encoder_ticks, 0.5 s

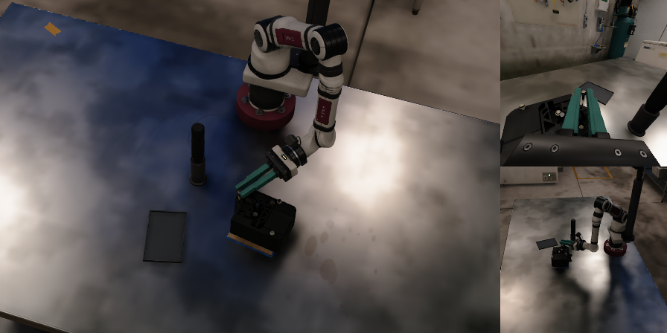R joints -43 47 130 -125 91 -29, 392 44 137, 76 -61 -23, -63 -78 -1, 11. Camera 1371 277 1568, -59 -13 -80, -29 96 5
1560,2587,3526,628,3086,1713,11

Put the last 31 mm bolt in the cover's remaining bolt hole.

1555,2606,3511,632,3087,1718,0
